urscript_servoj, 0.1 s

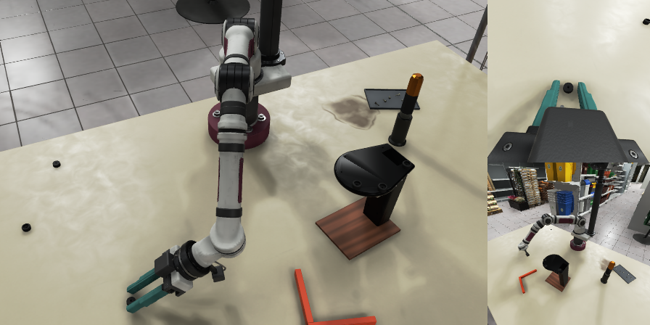R joints 27 72 65 -83 65 107, 401 -411 18, -21 -73 -64, -96 28 0, 31. Camera 937 -445 871, -65 32 -69, 42 91 2
servoj([0.4725, 1.2489, 1.1315, -1.4547, 1.1406, 1.8669])
rq_move(157)

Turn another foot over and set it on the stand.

servoj([0.4727, 1.2555, 1.1289, -1.4558, 1.1368, 1.8717])
